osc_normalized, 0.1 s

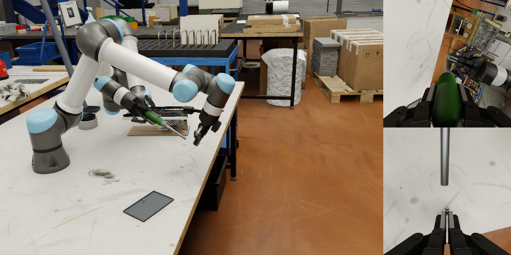R 657 -281 93, -43 10 -90, 23 97 0, 2. L 457 -234 164, 87 -24 -43, 48 28 83, 30. Camera 983 -1583 703, -24 89 -38, 97 24 -4

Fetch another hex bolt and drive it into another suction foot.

[-0.016, 0.012, 0.011, -0.003, 0.000, -0.010, 1.00, 0.014, -0.005, -0.009, 0.002, -0.003, -0.004, 1.00]
